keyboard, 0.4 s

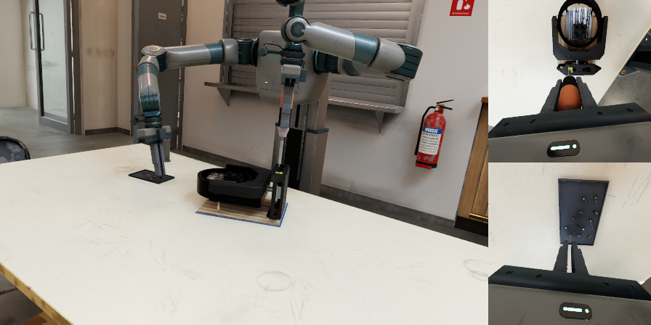R -278 436 1405, 19 97 -12, 55 -1 83, 9. L 133 174 1140, 0 100 1, 7 -1 100, 35. Base. Camera 475, 2 26 97, 100 -8 0

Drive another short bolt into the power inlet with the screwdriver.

R> d1 f8 q1 L> x10
